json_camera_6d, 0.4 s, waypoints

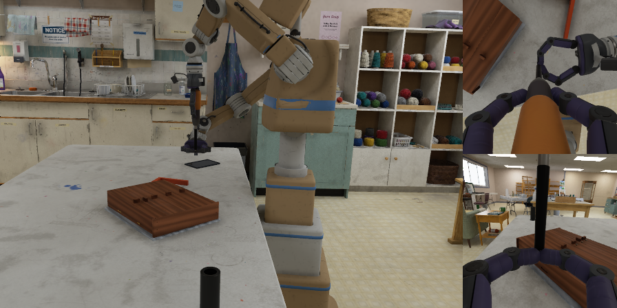R -135 -10 1526, 6 23 -97, -100 -2 -6, 0, tips 0 -7 130, 0 6 130. L -132 -147 1498, 0 97 24, 12 -24 96, 23, tips 0 19 145, 0 -21 145. Base. Camera 506, 3 -97 -23
{"right": {"position": [-0.135, -0.010, 1.526], "rotation": [0.032, -0.973, -0.227, -0.998, -0.019, -0.062], "gripper": 0.000, "thumb": [0.000, -0.007, 0.130], "index": [0.000, 0.006, 0.130]}, "left": {"position": [-0.132, -0.147, 1.498], "rotation": [-0.993, -0.029, 0.115, 0.119, -0.237, 0.964], "gripper": 0.023, "thumb": [0.000, 0.019, 0.145], "index": [0.000, -0.021, 0.145]}, "base": [0.000, 0.000, 0.000]}

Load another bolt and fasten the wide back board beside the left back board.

{"right": {"position": [-0.135, -0.010, 1.526], "rotation": [0.032, -0.973, -0.227, -0.998, -0.019, -0.062], "gripper": 0.000, "thumb": [0.000, -0.003, 0.127], "index": [0.000, -0.002, 0.125]}, "left": {"position": [-0.132, -0.148, 1.498], "rotation": [-0.989, -0.040, 0.143, 0.149, -0.241, 0.959], "gripper": 0.008, "thumb": [0.000, -0.009, 0.131], "index": [0.000, 0.019, 0.122]}, "base": [0.000, 0.000, 0.000]}
